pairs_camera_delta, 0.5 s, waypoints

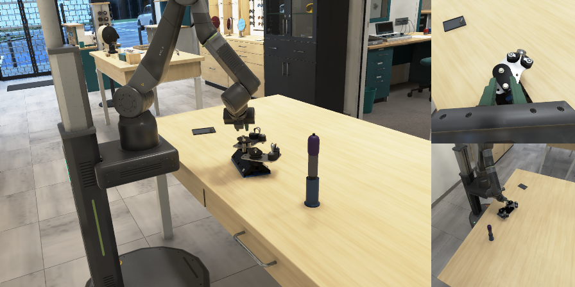R 102 -61 1477, 17 40 90, 98 -1 -19, 24. Base. Camera 619, -7 -93 -35

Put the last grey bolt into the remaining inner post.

position x=-60 y=-55 z=+175 rotation rx=-0.6 ry=+0.0 rz=+0.4 grip=-5
